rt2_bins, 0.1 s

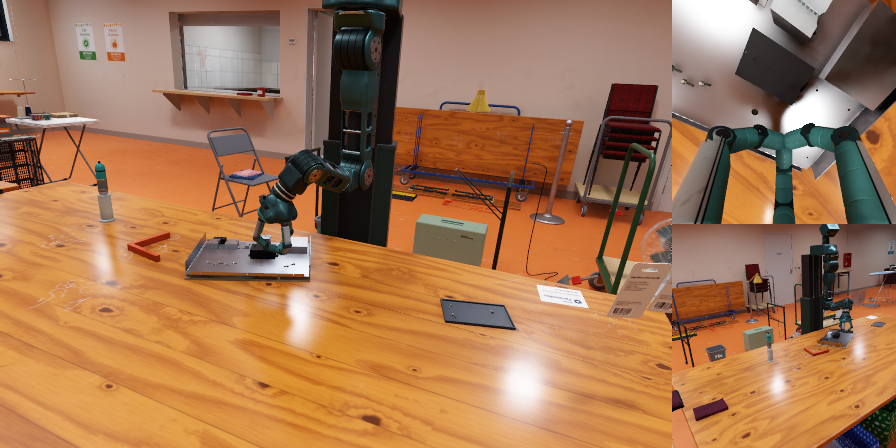R 307 -144 50, 0 0 -100, -24 97 0, 0, tips 0 -7 136, 7 4 136, -7 4 136. Base. Camera 1263 180 494, -93 -17 -34, -19 98 5

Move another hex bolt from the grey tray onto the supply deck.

0 128 128 127 128 128 128 255 128 128 128 128 128 128 128 128 128 128 128 128
